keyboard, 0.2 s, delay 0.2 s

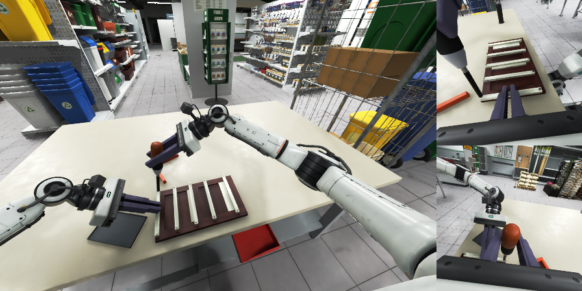R -217 325 347, -85 46 -25, -28 -1 96, 36. L -214 480 268, 72 66 21, 28 0 -96, 8. Base. Head -16 38. Camera 518, 0 61 79, 100 0 0

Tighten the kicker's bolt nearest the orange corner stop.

R> a4 r1 s1 l1 x36
